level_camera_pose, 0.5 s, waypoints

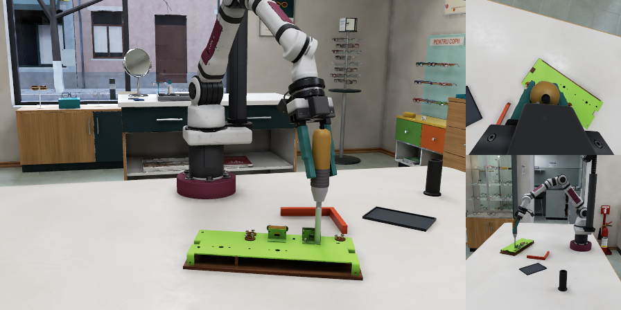R 168 211 873, 15 92 -36, -92 0 -38, 35. Camera 385, 0 20 98, 100 -1 0
R542553468515592464408500462035

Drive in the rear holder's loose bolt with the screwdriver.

R540544468519593468414500449001
